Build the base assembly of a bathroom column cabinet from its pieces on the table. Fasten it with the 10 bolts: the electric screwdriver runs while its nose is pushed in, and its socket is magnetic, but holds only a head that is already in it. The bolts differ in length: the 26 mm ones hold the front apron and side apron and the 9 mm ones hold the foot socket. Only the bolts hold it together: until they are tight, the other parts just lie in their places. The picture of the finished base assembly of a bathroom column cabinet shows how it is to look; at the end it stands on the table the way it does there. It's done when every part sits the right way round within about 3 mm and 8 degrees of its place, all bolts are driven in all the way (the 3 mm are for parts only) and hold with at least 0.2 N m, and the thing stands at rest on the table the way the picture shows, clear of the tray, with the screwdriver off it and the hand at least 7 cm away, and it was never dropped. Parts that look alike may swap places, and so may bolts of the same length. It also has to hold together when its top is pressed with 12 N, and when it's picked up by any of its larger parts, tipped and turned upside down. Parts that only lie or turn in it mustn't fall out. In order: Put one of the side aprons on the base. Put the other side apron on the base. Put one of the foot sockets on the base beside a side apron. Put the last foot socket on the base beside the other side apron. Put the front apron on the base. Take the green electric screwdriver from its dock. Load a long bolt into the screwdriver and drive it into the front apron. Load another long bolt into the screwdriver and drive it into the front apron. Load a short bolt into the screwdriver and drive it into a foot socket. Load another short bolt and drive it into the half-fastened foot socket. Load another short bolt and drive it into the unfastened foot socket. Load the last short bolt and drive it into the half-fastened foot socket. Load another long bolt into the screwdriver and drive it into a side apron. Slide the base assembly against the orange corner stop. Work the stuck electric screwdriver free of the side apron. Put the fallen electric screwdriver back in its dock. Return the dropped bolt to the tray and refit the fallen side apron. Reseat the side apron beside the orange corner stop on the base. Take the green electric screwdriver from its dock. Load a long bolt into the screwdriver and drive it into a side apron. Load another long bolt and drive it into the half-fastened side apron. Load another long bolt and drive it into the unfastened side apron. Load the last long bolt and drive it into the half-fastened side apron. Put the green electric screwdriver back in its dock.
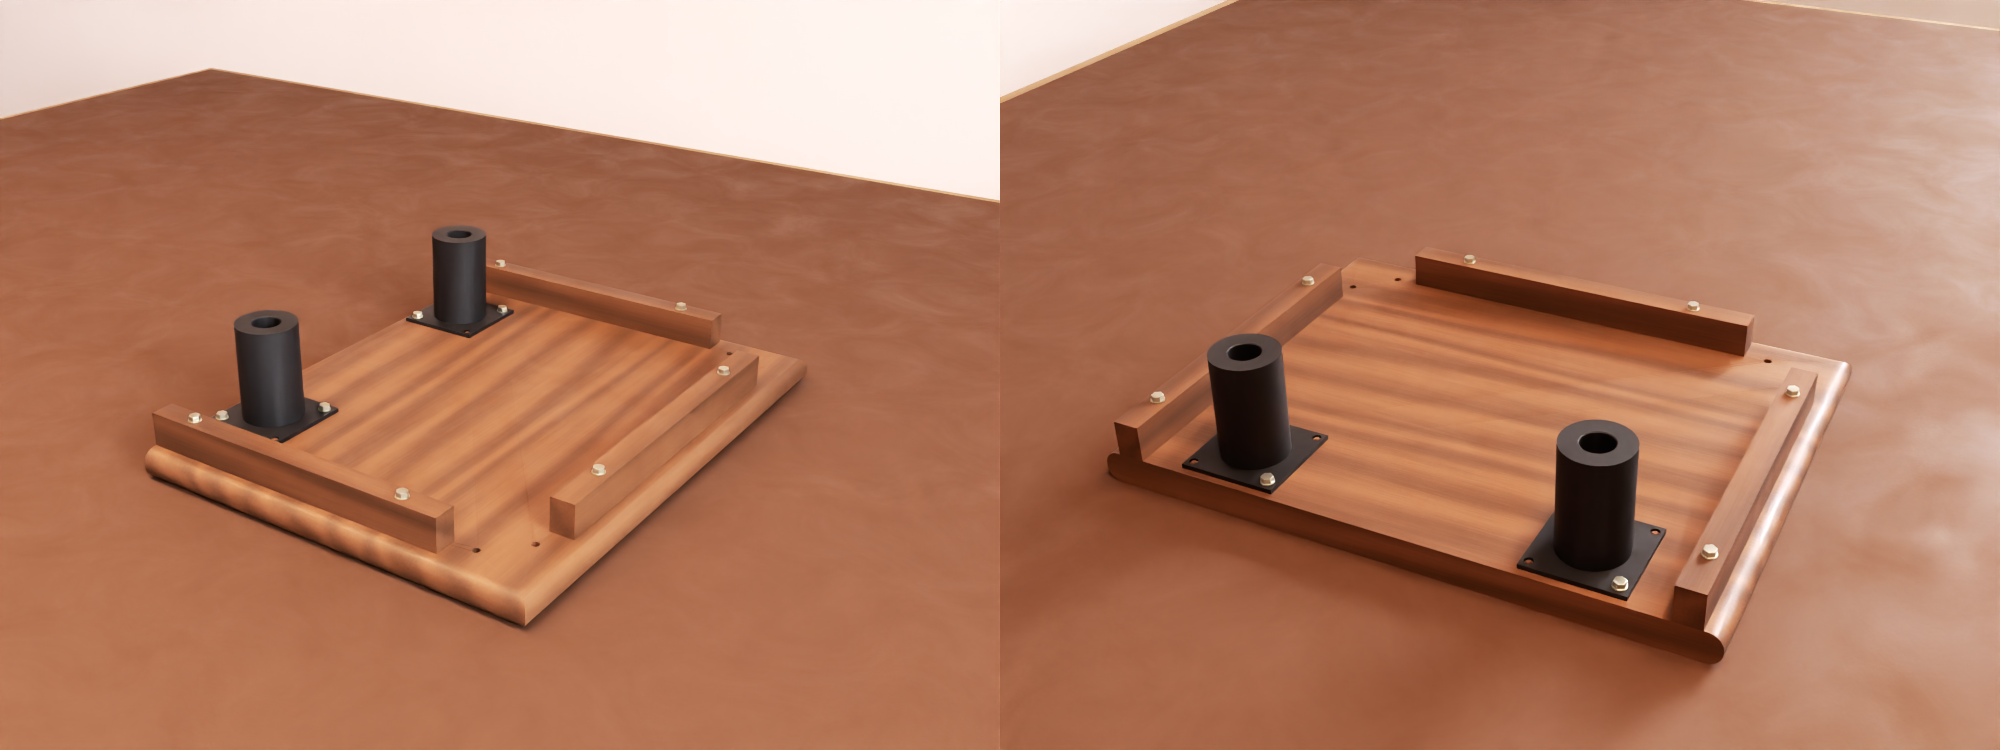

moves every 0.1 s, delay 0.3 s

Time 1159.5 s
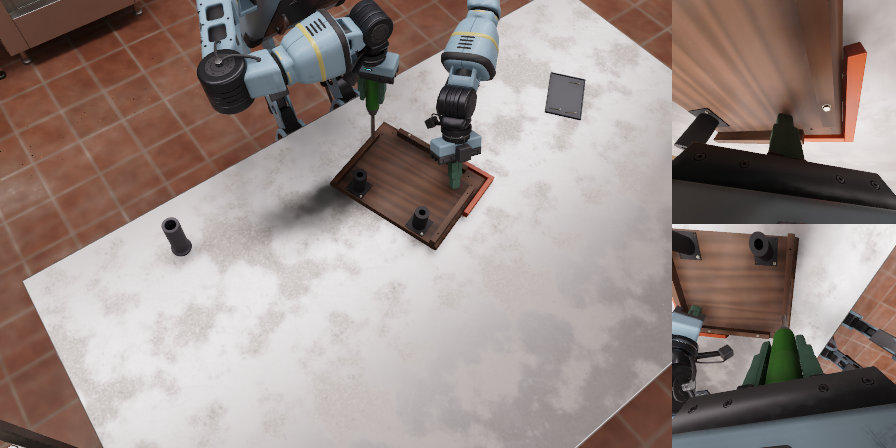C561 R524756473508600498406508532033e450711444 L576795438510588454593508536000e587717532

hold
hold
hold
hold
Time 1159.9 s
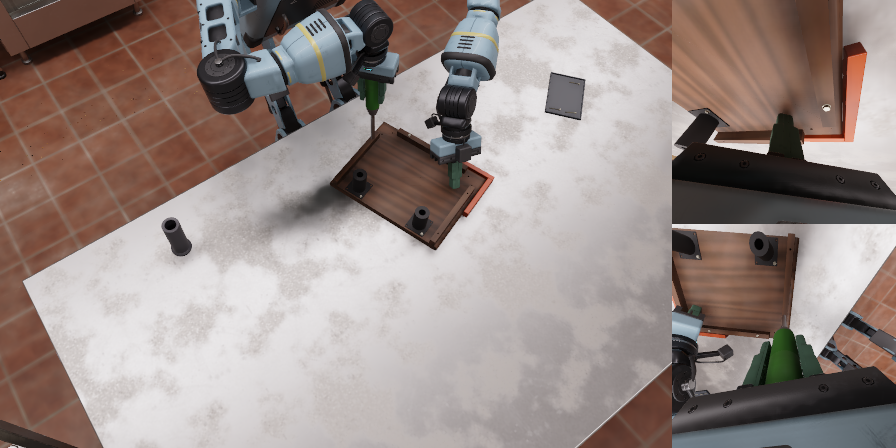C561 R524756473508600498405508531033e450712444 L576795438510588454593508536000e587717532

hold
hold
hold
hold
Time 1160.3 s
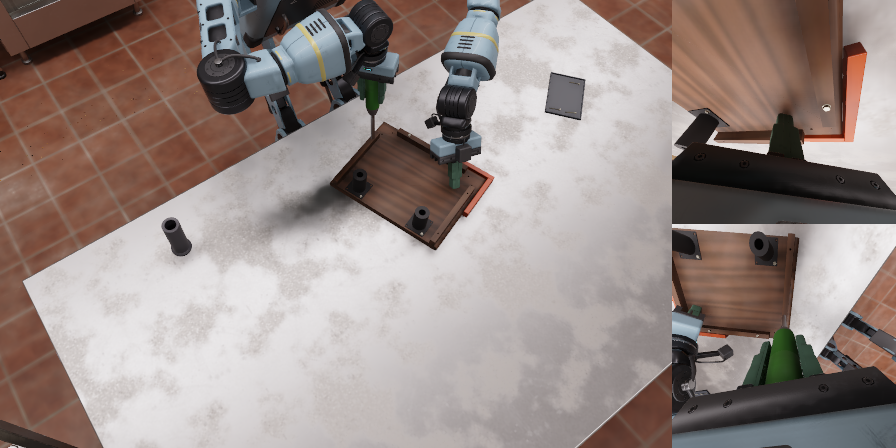C561 R524756473508600498405508531033e450712444 L576795438510588454593508536000e587717532

hold
hold
hold
hold
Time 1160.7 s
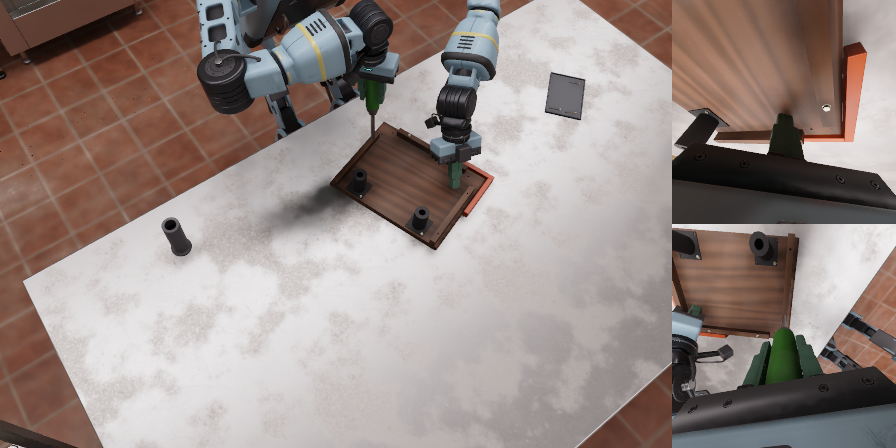C561 R524756473508600498405508531033e450712443 L576795438510588454593508536000e587717532

hold
hold
hold
hold
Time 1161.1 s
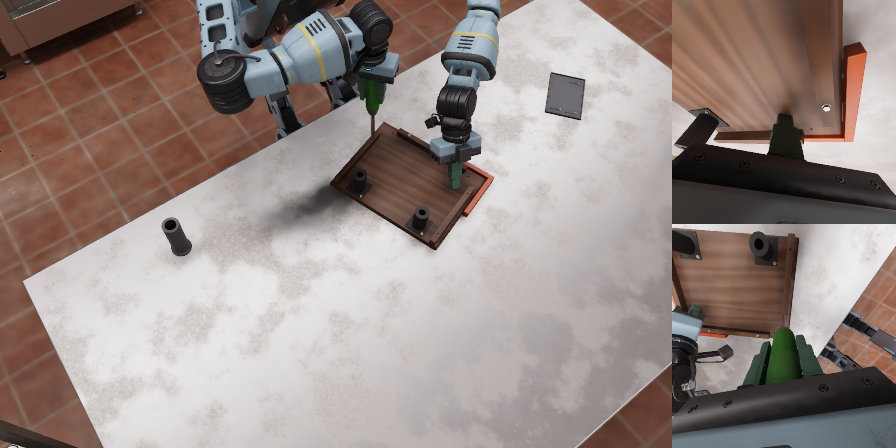C561 R524756473508600498405508531033e450712444 L576795438510588454593508536000e587717532

hold
hold
R499502500500500498500
hold
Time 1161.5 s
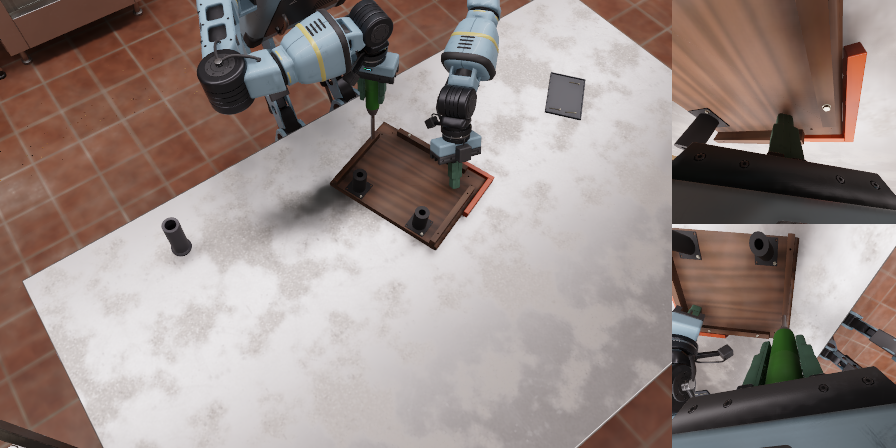C561 R524756473508600498405508531033e450712443 L576795438510588454593508536000e587717532

R498502499500499497500
hold
R497502499500499496500
hold
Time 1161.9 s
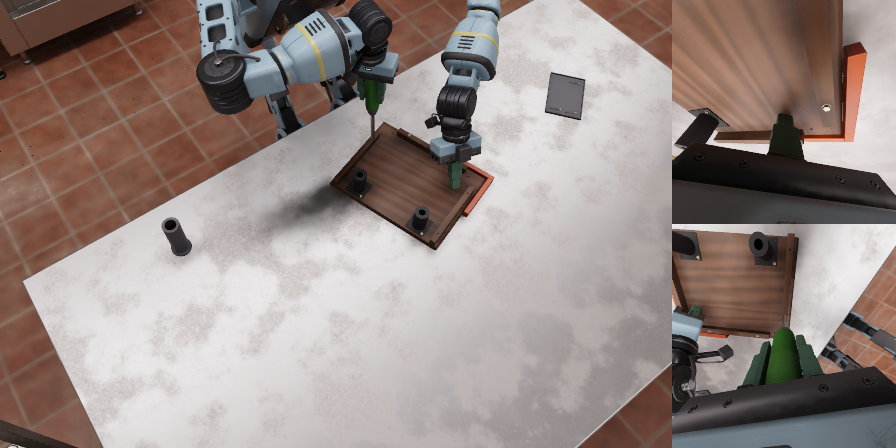C561 R524756473508600497406509532033e449712443 L576795438510588454593508536000e587717532

hold
hold
hold
hold
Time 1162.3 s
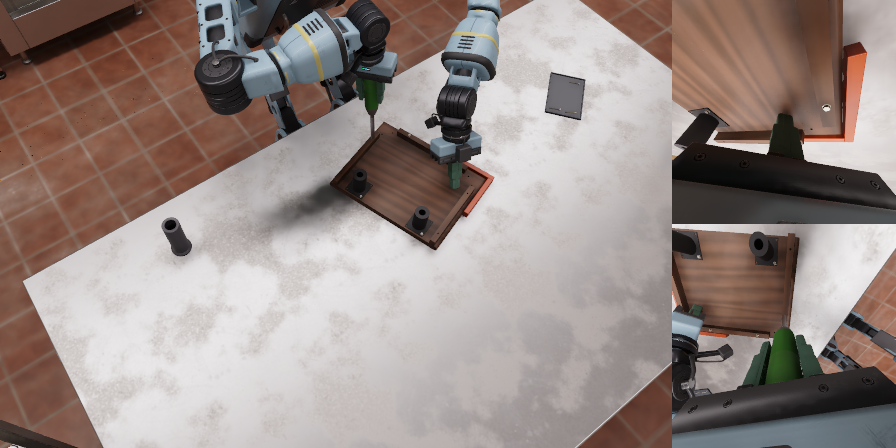C561 R523756473509600497406510531033e449712443 L576795438510588454593508536000e587717532

hold
hold
hold
hold
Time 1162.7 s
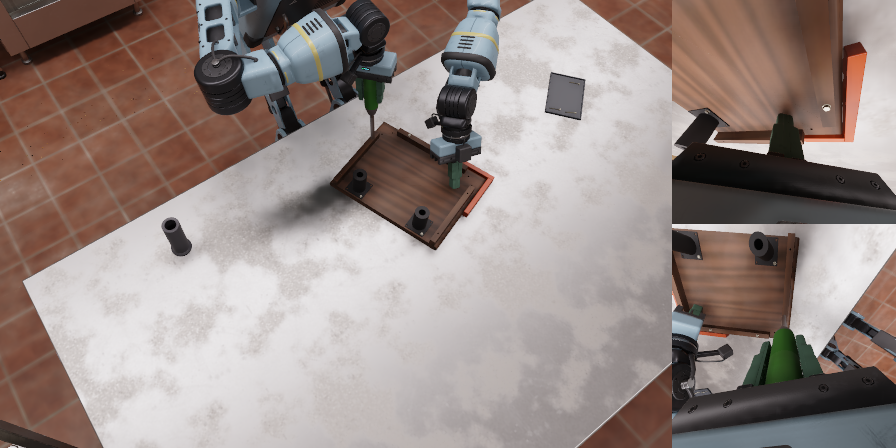C561 R523756473510599497406510531033e448712443 L576795438510588454593508536000e587717532

hold
hold
hold
hold
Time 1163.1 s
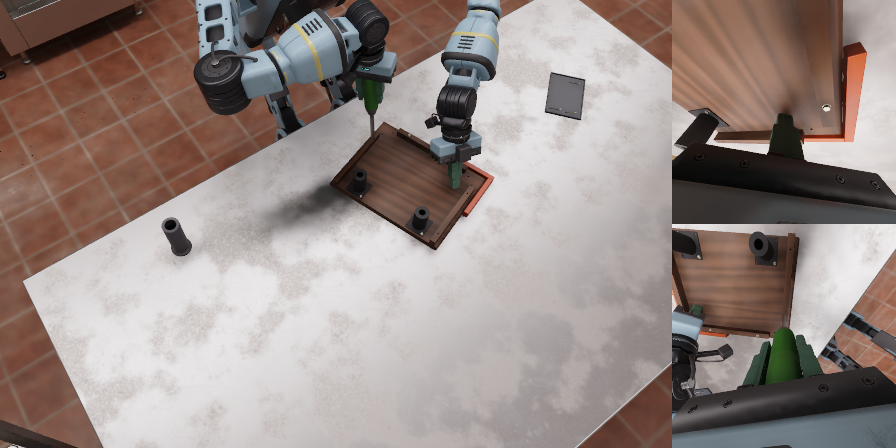C561 R523756473510599497406510531033e448712443 L576795438510588454593508536000e587717532

hold
hold
hold
hold
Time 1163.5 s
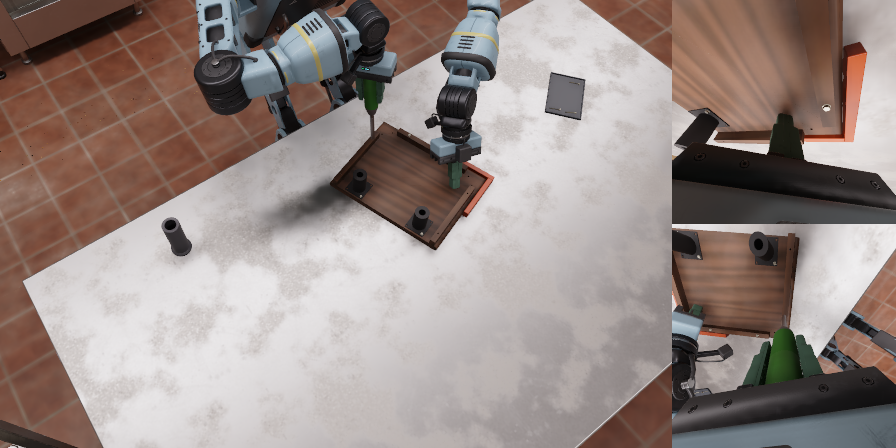C561 R523756473510599497406510531033e448712443 L576795438510588454593508536000e587717532

hold
hold
hold
hold
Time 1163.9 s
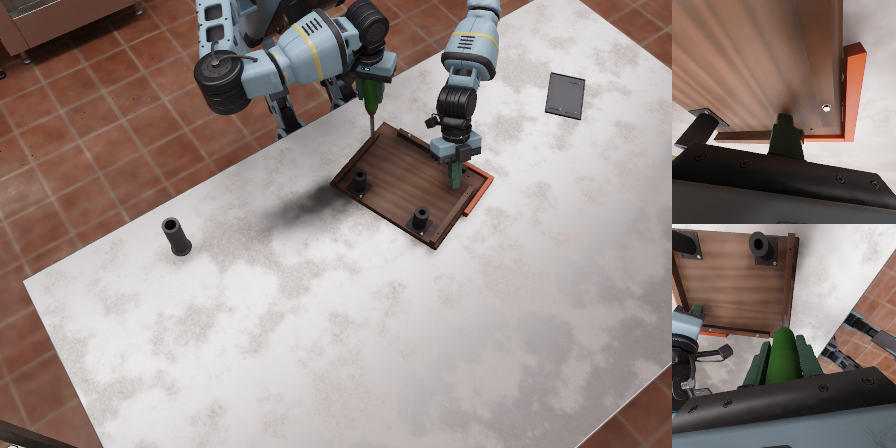C561 R523756473510599497406510531033e448712443 L576795438510588454593508536000e587717532

hold
hold
R498502499500500496500
R497502499
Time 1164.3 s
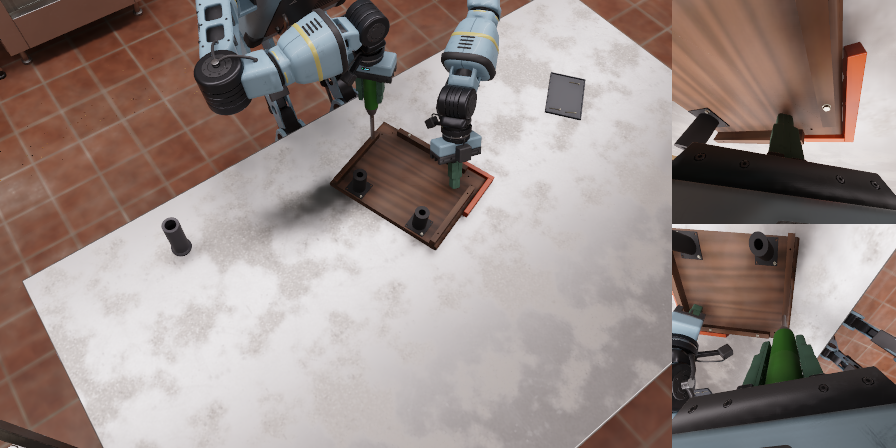C561 R523756473510599497406510531033e448712443 L576795438510588454593508536000e587717532

R497502499499499496500
R497503499499499495500
R497503499
hold
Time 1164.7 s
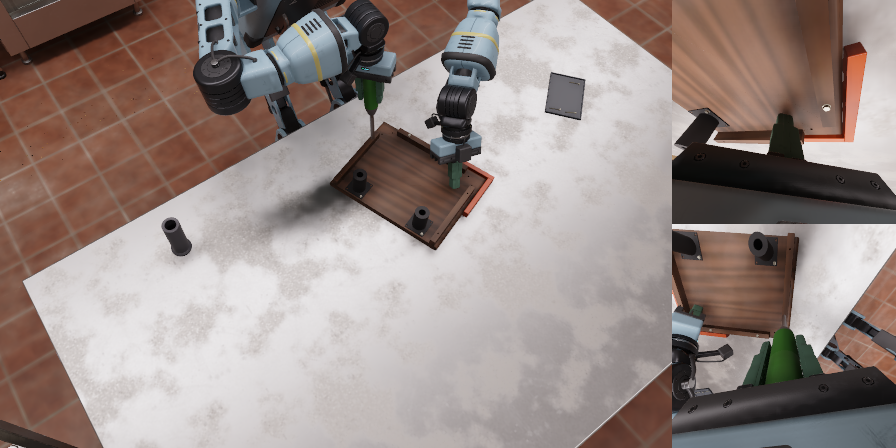C561 R523756473510599497406511532033e448712443 L576795438510588454593508536000e587717532

R497503499499499495500
hold
hold
hold
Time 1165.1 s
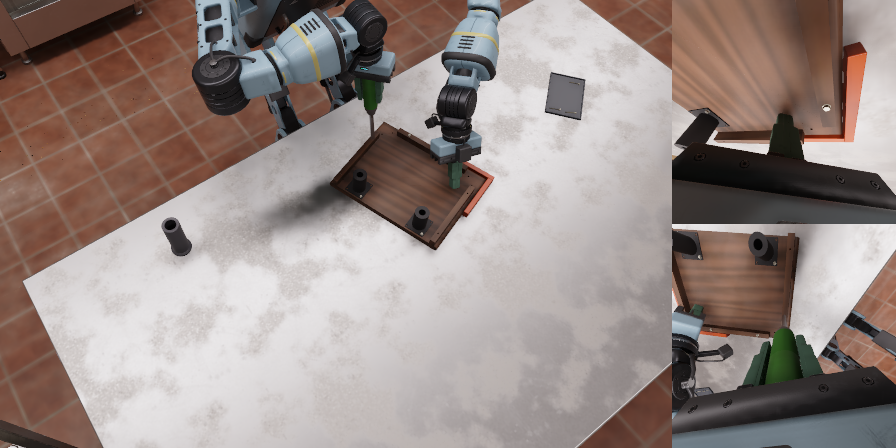C561 R523756473511599497406511531033e447712443 L576795438510588454593508536000e587717532

hold
hold
hold
hold
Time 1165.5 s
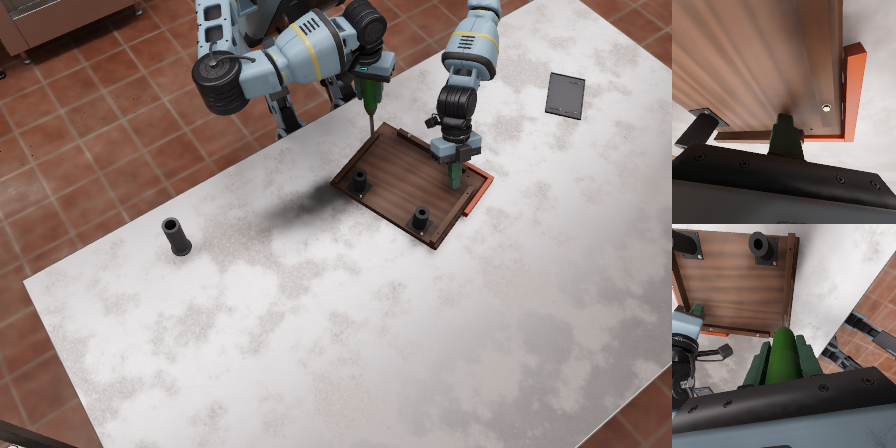C561 R523756474511599497406512531033e447712443 L576795438510588454593508536000e587717532

hold
hold
hold
hold
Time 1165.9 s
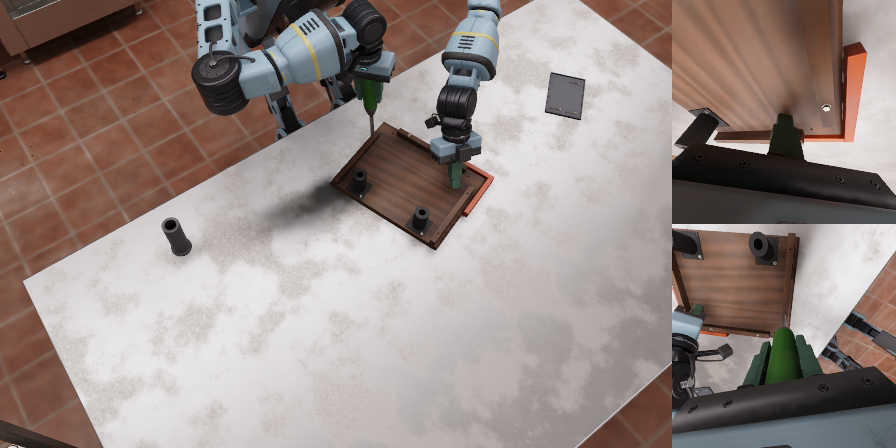C561 R523756474511599497406512531033e447712443 L576795438510588454593508536000e587717532

hold
hold
hold
hold
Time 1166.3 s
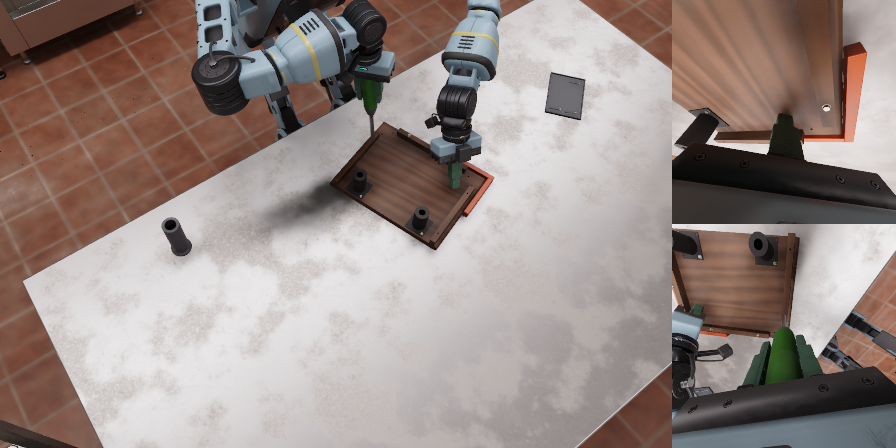C561 R523756474511599497406512531033e447712443 L576795438510588454593508536000e587717532

hold
hold
hold
hold
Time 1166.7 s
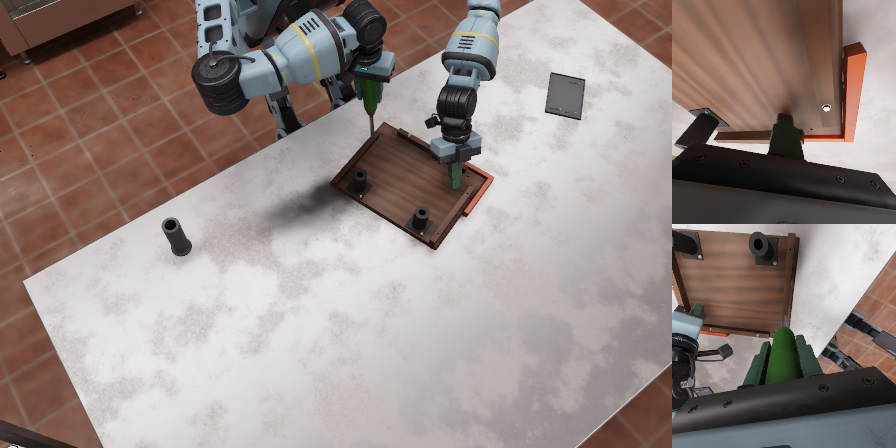C561 R523756474511599497406512531033e447712443 L576795438510588454593508536000e587717532

hold
hold
R497503499499500495500
R496503499499500494500
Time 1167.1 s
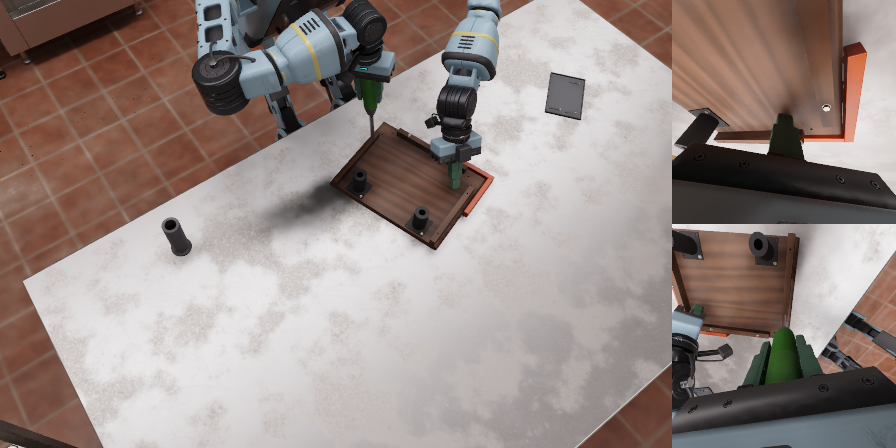C561 R523756474511599497406512531033e447712443 L576795438510588454593508536000e587717532

hold
R495503500499499493500
R495503500498499492500
hold
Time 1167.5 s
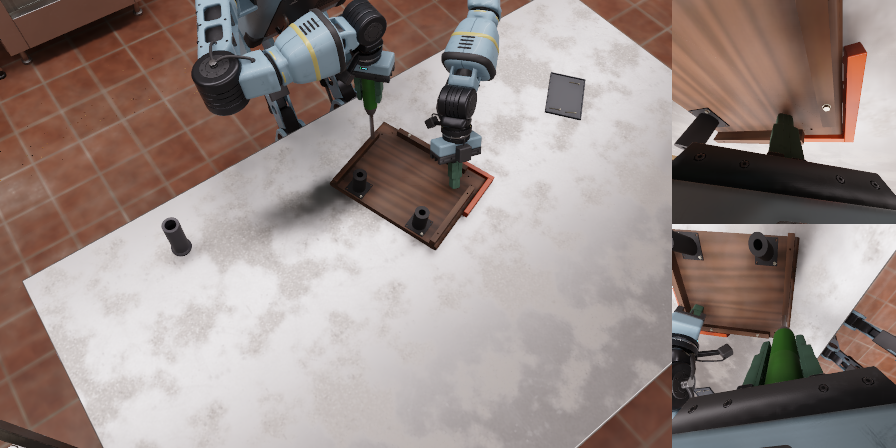C561 R523756474511599497406512532033e447712443 L576795438510588454593509536000e587717532

R494503499
hold
hold
hold
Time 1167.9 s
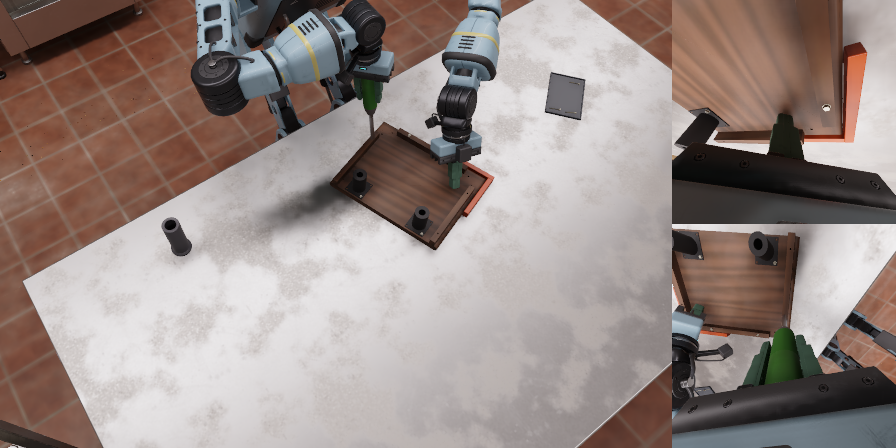C561 R523756474512599497406512531033e446712443 L576795438509588454593509536000e587717532

hold
R494502500
hold
hold
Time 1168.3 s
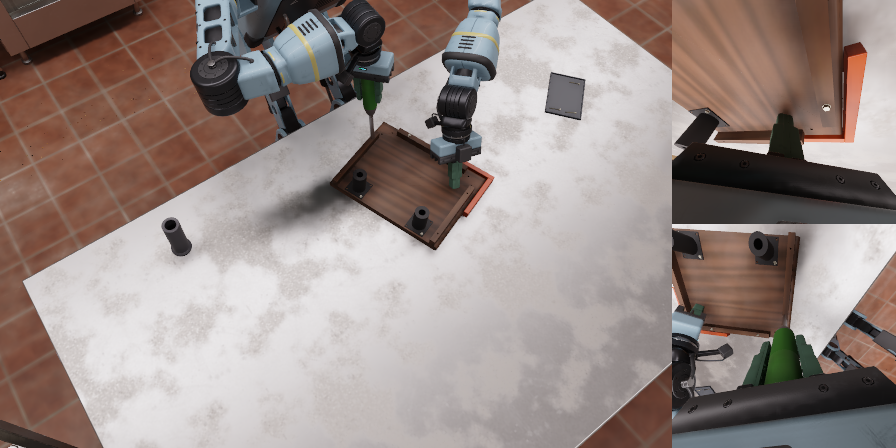C561 R523756473512599497406512531033e446712443 L576795438509588454593509536000e587717532

hold
hold
hold
hold
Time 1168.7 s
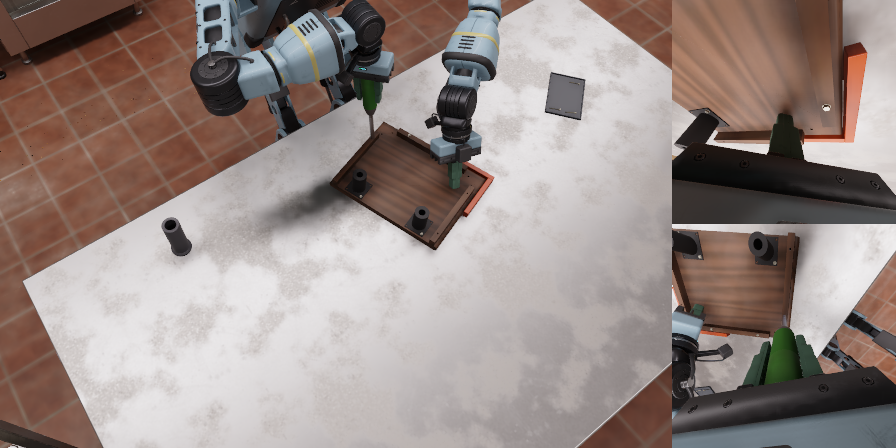C561 R522756474512599497406512531033e446712443 L576795438509588454593509536000e587717532

hold
hold
hold
hold
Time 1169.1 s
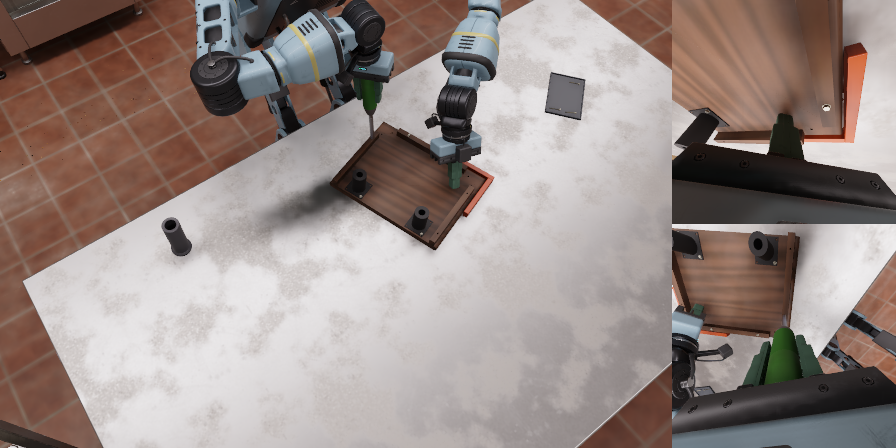C561 R522756474512599497406512531033e446712443 L576795438509588454593509536000e587717532

R495503500
hold
hold
hold
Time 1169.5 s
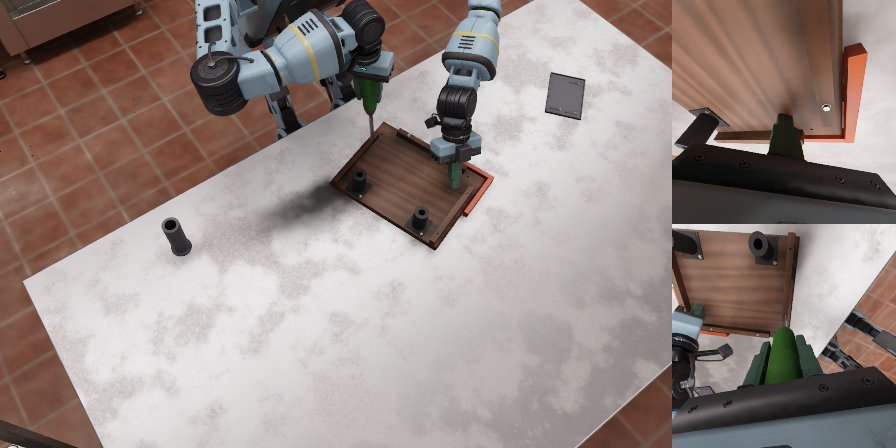C561 R522756474512599497406512531033e446712443 L576795438509588454593509536000e587717532

hold
hold
hold
R494503501497500491500
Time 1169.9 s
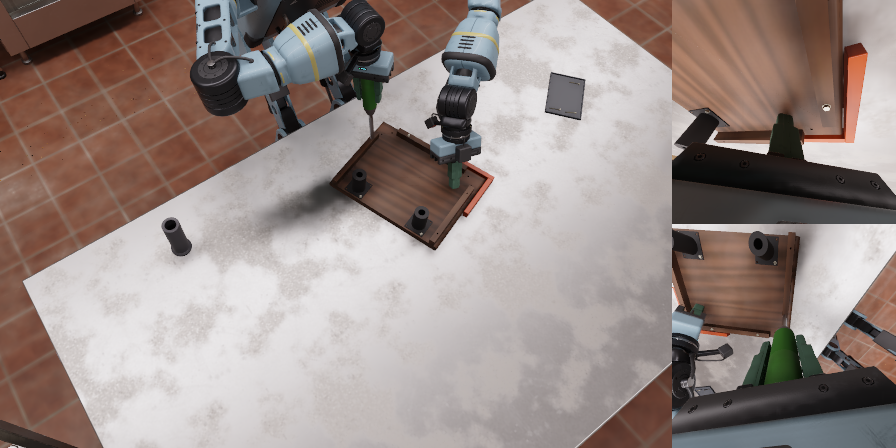C561 R522756474512599497406512531033e446712443 L576795438509588454593509536000e587717532

R493503501
R492503501497499491500
R491504501
R491504501497499491500
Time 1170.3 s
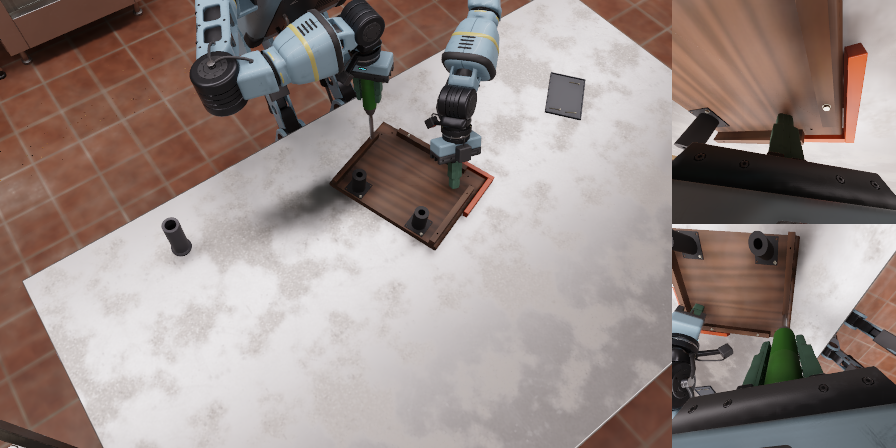C561 R522756474513599496406513532034e446712443 L576795438509588454593509536000e587717532

R490503501
hold
R491503502
hold
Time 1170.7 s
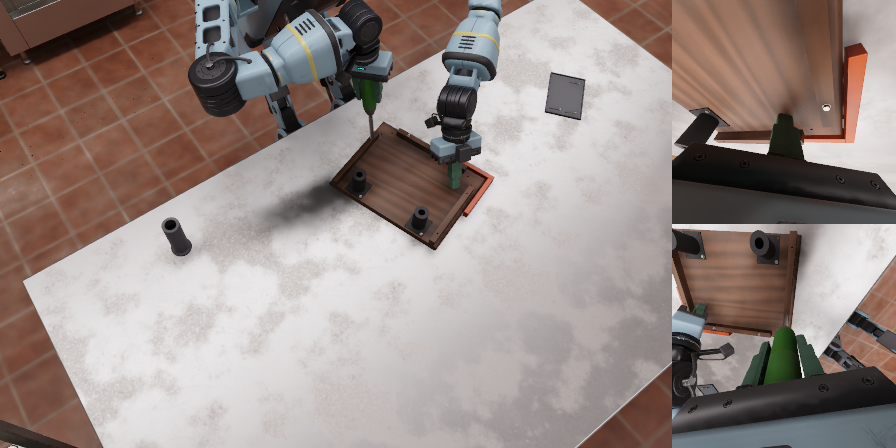C561 R522756474515599496406516532035e444713443 L576795438509588454593509536000e587717532

R498500498500500500500 L499501498500500500514
L499501498500500500505
R500500497498500494490
R500501497497500494490
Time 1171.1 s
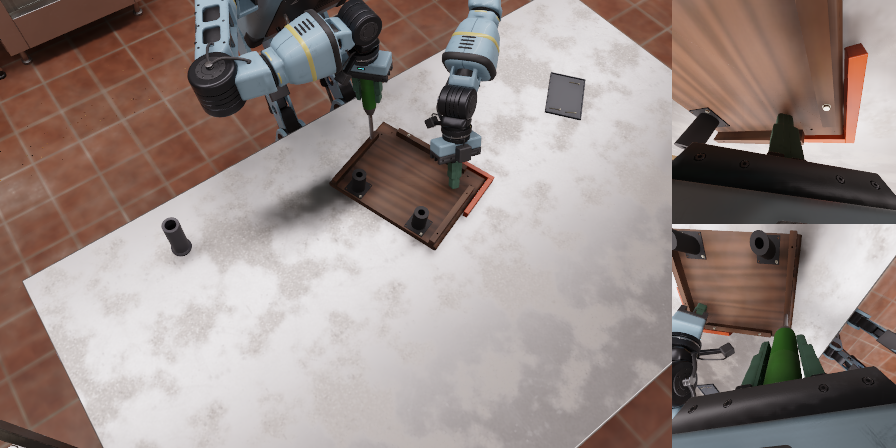C561 R522756474513599497406513532034e447712443 L576795439509589455593509536000e588716532

R501500497497501494490
hold
hold
hold
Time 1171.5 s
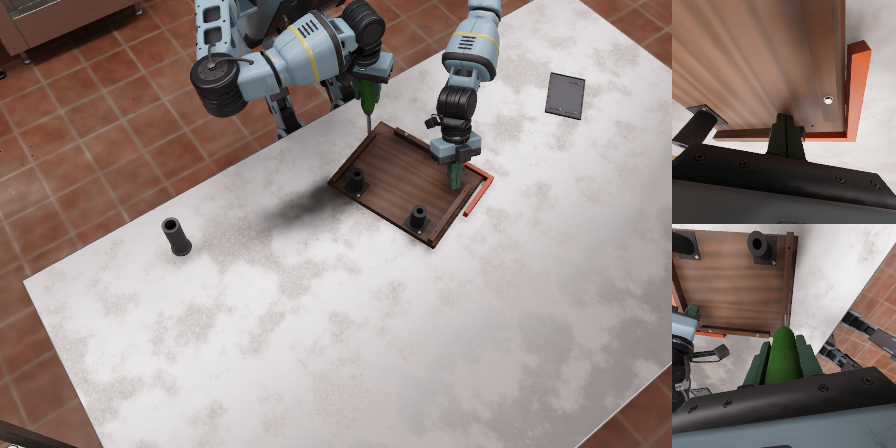C561 R521756474510600499406510532033e446712443 L576795438509588454593509536000e587717532

hold
hold
R502500498497500494500
hold
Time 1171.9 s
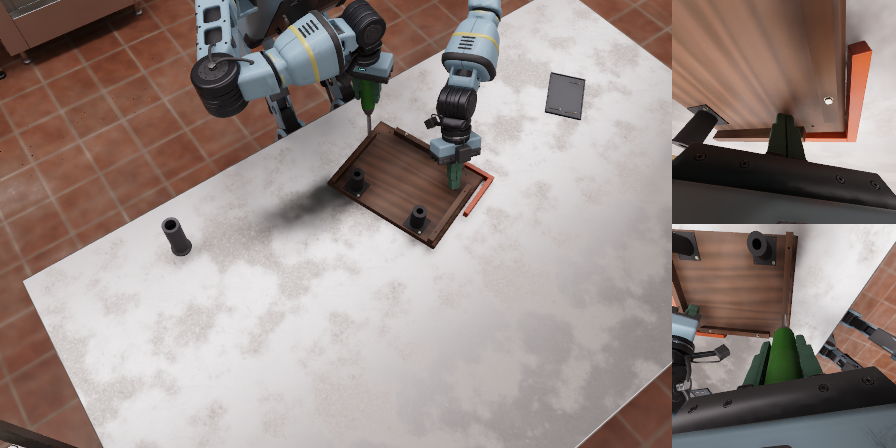C561 R521756474510600499406510532033e446712443 L576795438509588454593509536000e587717532

hold
hold
hold
hold
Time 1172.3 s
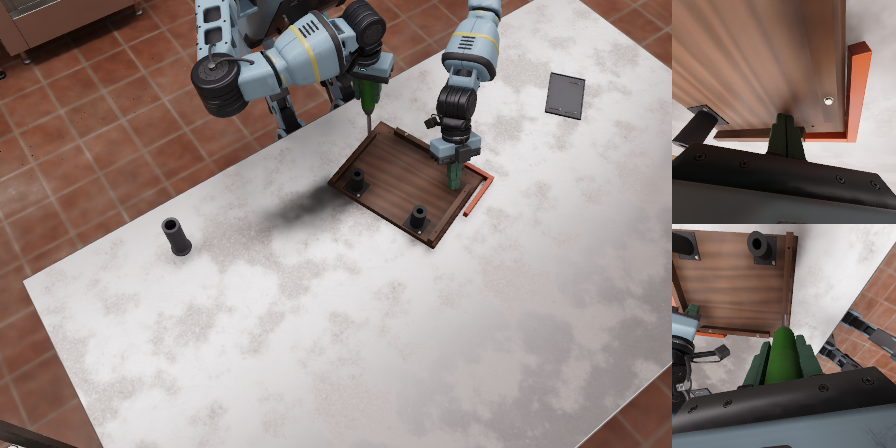C561 R522756474509600499406509532033e447712443 L576795438509588454593509536000e587717532

hold
hold
hold
hold
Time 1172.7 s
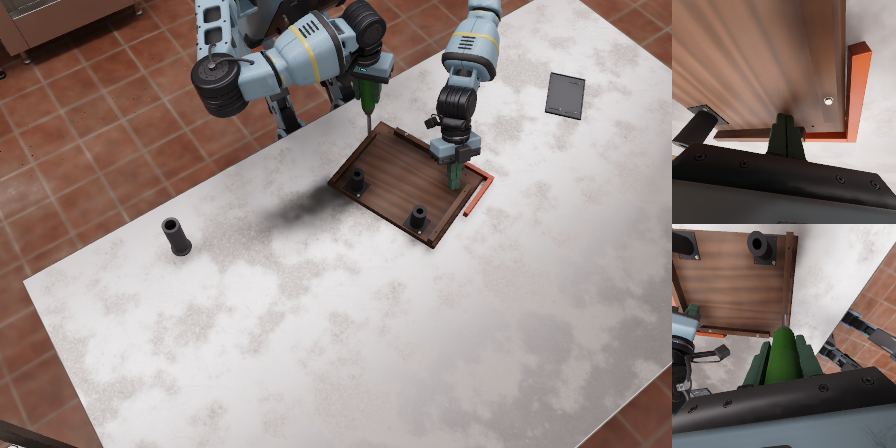C561 R522756474509600499406509532033e447712443 L576795438509588454593509536000e587717532

hold
hold
hold
hold
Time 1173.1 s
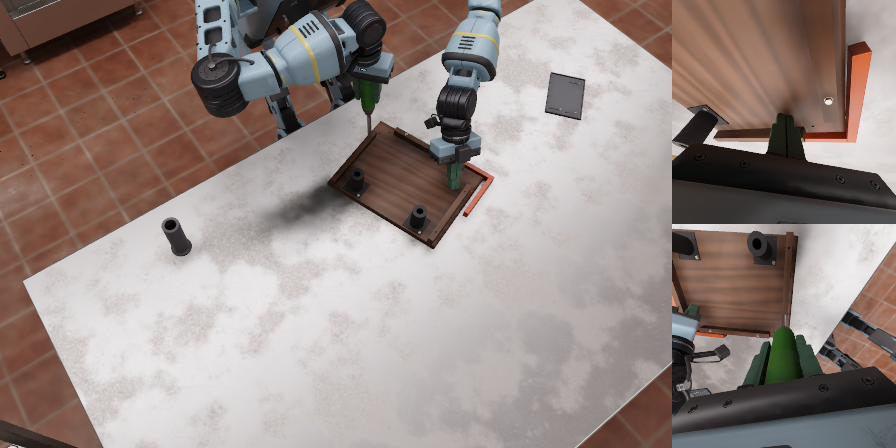C561 R522756473509600499406509532033e447712443 L576795438509588454593509536000e587717532

hold
hold
hold
hold
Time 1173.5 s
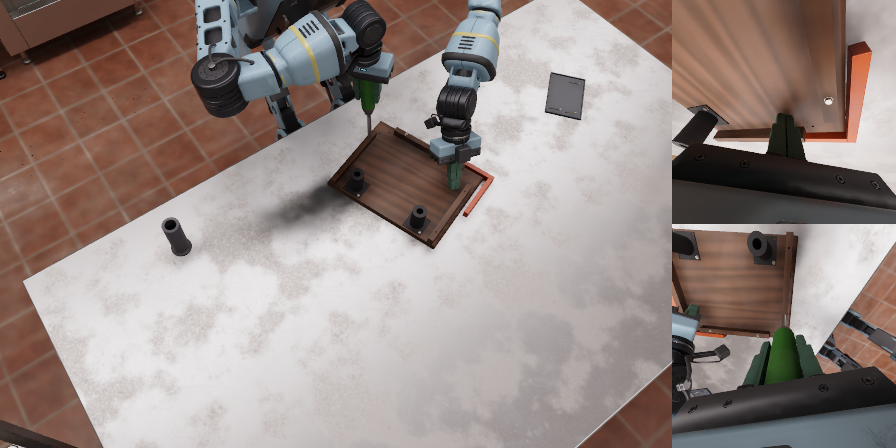C561 R522756473510600499406509532033e446712443 L576795438509588454593509536000e587717532

hold
hold
hold
hold
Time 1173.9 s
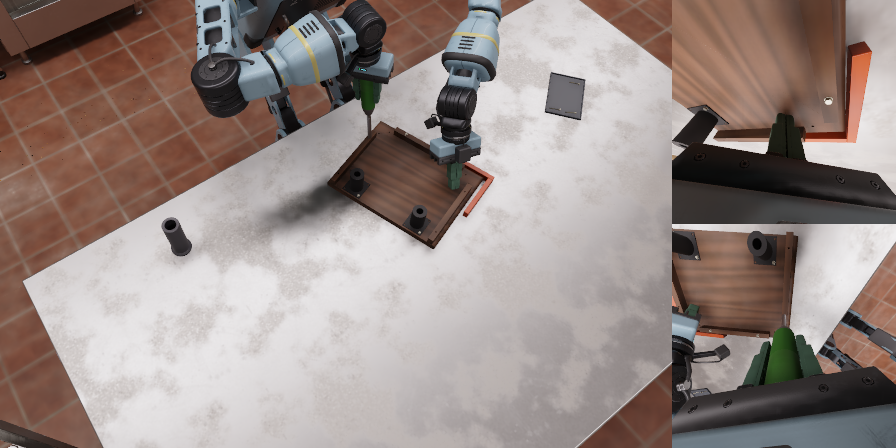C561 R522756473509600499406509532033e447712443 L576795438509588454593509536000e587717532

hold
hold
hold
hold
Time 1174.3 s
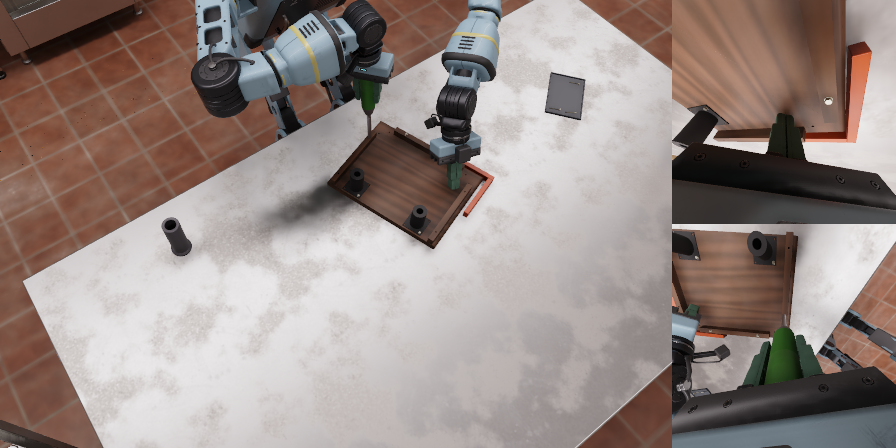C561 R522756473509600499406509532033e447712443 L576795438509588454593509536000e587717532

hold
hold
hold
hold
